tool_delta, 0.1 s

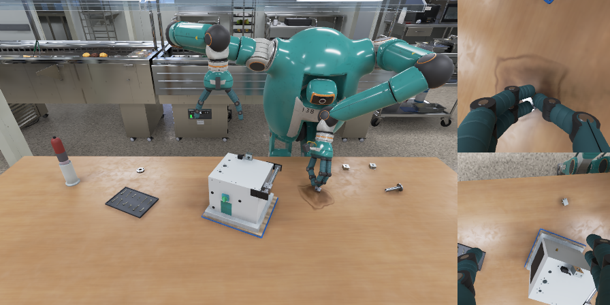R -32 347 785, 0 100 0, 100 0 0, 126, tips 0 -75 146, 12 74 147, -12 74 147. L 311 574 708, -16 88 -45, -34 37 86, 0, tips 0 7 144, 12 -7 145, -12 -8 146. Base. Camera 607, 0 54 84, 100 0 0

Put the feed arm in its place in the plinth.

R500500500500500500500 L500500500t500499499i500500500m500501500
